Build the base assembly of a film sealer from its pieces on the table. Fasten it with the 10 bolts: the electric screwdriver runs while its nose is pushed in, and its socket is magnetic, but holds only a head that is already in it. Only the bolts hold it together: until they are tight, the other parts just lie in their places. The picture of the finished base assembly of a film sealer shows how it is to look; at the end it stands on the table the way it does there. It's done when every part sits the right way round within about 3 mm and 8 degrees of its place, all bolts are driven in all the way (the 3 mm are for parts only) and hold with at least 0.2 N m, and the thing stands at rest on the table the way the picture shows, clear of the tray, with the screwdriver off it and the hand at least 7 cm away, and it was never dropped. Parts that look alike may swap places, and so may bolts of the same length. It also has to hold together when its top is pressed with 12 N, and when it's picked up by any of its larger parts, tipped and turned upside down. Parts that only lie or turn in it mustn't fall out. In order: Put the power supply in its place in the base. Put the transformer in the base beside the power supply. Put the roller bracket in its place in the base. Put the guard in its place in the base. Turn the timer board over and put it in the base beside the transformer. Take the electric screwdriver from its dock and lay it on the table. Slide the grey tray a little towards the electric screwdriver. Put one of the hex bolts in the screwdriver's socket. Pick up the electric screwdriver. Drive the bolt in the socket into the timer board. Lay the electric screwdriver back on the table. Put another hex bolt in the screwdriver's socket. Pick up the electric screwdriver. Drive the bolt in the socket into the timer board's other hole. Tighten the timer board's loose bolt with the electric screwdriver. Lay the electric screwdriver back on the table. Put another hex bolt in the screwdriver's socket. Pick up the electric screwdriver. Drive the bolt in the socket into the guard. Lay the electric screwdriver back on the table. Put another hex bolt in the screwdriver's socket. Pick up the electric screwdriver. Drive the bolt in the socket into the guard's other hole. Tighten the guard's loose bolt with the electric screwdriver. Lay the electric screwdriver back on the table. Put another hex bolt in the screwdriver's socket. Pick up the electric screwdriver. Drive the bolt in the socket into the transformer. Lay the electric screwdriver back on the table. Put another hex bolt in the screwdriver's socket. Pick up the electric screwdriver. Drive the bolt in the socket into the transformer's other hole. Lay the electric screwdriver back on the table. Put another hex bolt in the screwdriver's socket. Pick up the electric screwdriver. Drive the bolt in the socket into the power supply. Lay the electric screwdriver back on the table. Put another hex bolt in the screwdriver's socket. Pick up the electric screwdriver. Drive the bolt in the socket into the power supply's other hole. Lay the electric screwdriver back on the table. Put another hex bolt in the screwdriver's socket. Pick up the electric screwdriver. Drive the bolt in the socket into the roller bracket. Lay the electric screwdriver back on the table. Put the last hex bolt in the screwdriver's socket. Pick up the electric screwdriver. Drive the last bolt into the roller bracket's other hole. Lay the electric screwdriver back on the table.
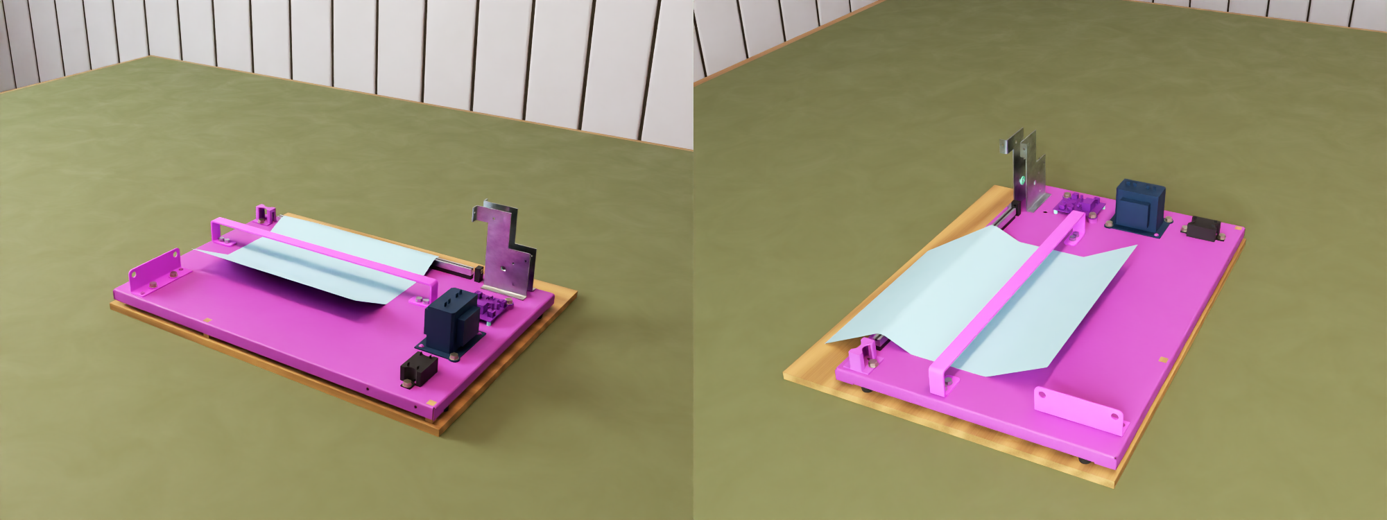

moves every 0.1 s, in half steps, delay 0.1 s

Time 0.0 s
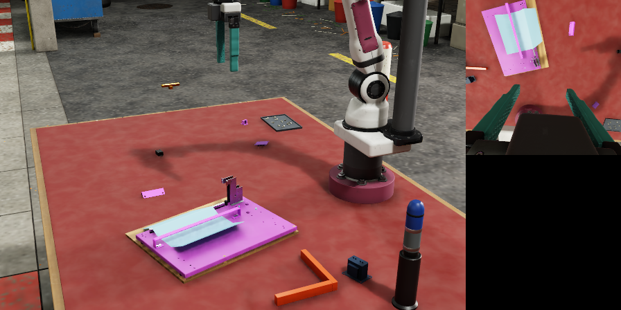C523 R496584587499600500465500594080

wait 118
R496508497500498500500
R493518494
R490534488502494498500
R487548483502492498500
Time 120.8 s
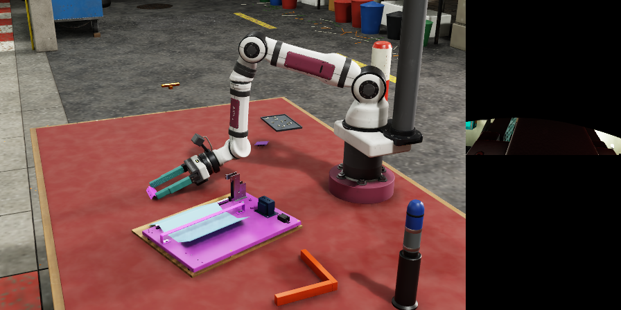C523 R445670601412534466536501407058

R500500500500500500490
R500500500500500500490
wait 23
R500498500
R500494500
R502486500498498498500
R507480504497494495500
R513472505495490493500
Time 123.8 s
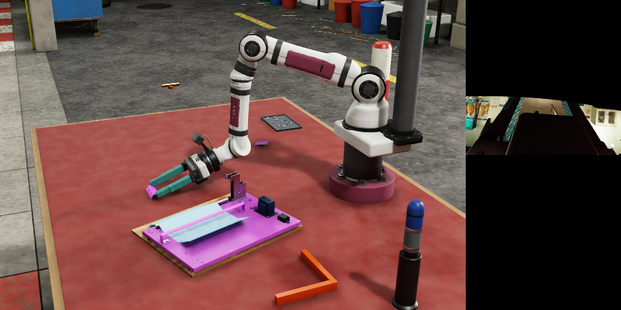C523 R445668601413535465537500407058

R519466506495484487500
R527464510492476480500
R536468516491470474500
R541474517494466468500
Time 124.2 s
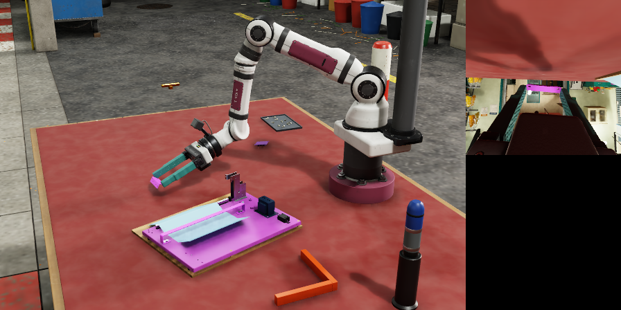C523 R450661603423542453548491413058

R539482518497466465500
R535488517500468461500
R533492517503468458500
R536494516507470457500
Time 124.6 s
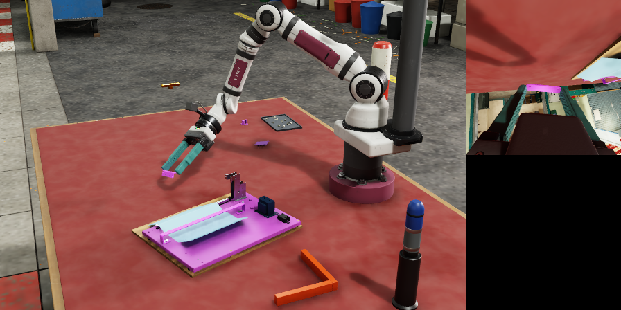C523 R459658606453560435564472428058

R536496516511472455500
R536496516516472454500
R536496516520472453500
R536498514524474452500
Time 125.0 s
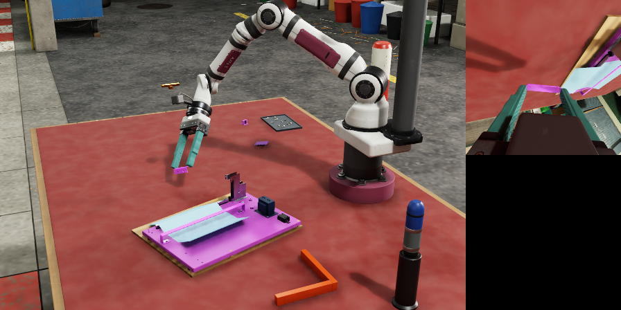C523 R466657610488576436566458438058

R536502512530474451500
R536502512534476452500
R538504514538478453500
R538506514542480456500
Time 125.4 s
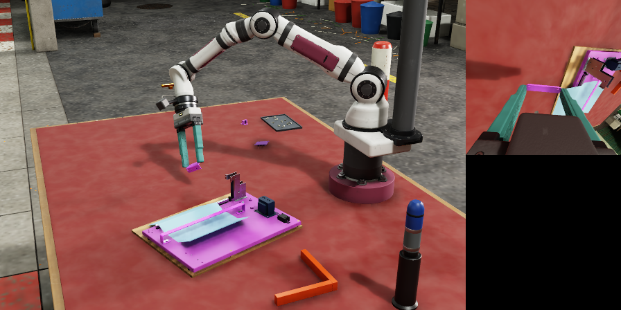C523 R474657612526587457560451437058

R538506512545482458500
R539508510549484461500
R539510510550486465500
R538514512554486468500
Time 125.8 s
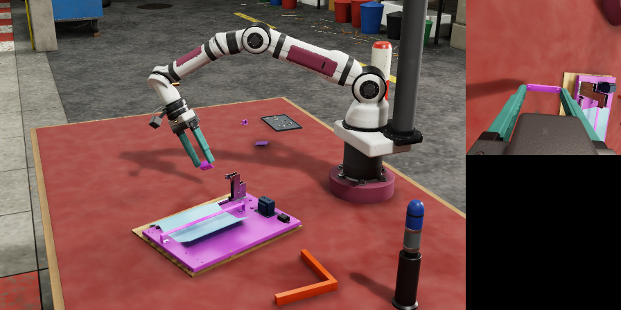C523 R482659615553584491555458428058

R540516512557488473500
R541518510557490479500
R539520510557490483500
R533522507551492488500
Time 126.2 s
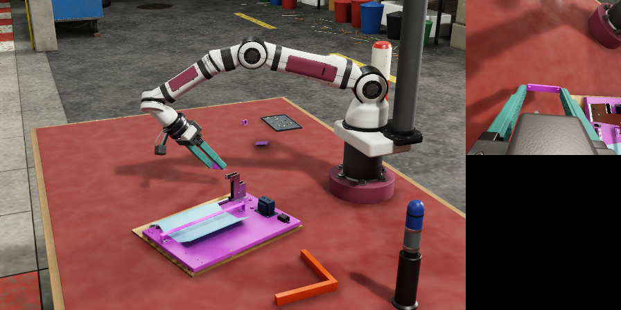C523 R489662617564573523555477420058

R527524506540494492500
R522524504529494496500
R514524503519496498500
R505524503511498498500
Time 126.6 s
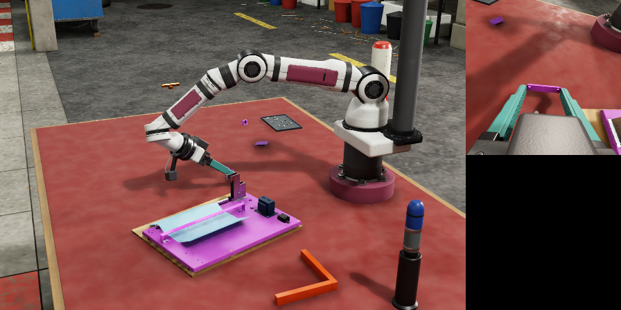C523 R495667619566560545558497419058

R502520502504500499500
R500514500
R500510500
hold
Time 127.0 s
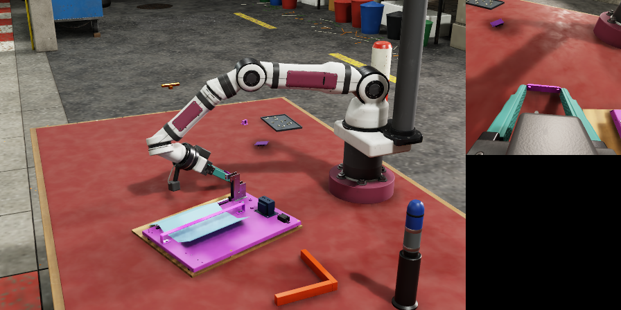C523 R495671619567558547558499419058

R500502500
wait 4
R500500500500500500514
R500500500500500500508
hold
